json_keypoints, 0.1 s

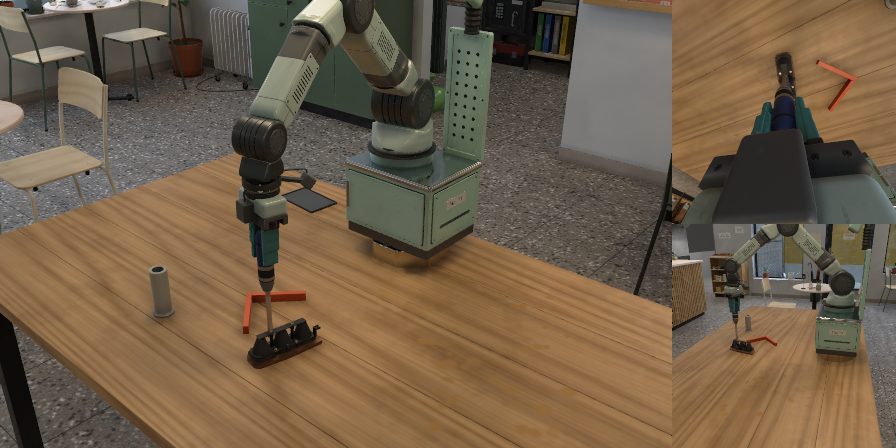R 532 74 234, 2 0 -100, -21 -98 -1, 31. Camera 1294 986 883, -65 -62 -45, -69 73 -1
{"arm": {"points": [529.0, 74.3, 354.0, 537.3, 99.3, 234.2, 526.5, 49.3, 233.9]}}

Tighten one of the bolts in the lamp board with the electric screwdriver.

{"arm": {"points": [527.5, 73.4, 352.0, 532.0, 83.1, 232.1, 527.8, 63.6, 232.0]}}
